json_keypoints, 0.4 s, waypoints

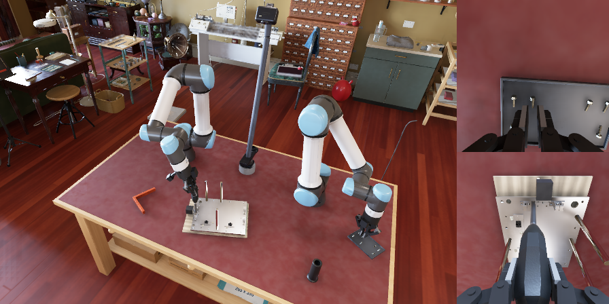R 481 -88 216, -11 32 -94, -94 -34 0, 32. L 225 707 40, 0 0 -100, 50 86 0, 10. Camera 1371 488 1252, -72 -33 -61, -42 91 2
{"right": {"points": [494.8, -125.8, 329.3, 505.7, -78.8, 216.5, 456.8, -96.4, 216.4]}, "left": {"points": [224.9, 706.4, 160.2, 232.6, 719.5, 40.2, 217.5, 693.6, 40.1]}}

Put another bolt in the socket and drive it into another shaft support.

{"right": {"points": [494.1, -126.5, 325.0, 501.0, -80.4, 212.5, 461.3, -94.7, 212.1]}, "left": {"points": [224.8, 706.9, 160.1, 232.6, 719.5, 40.1, 217.5, 693.5, 40.2]}}
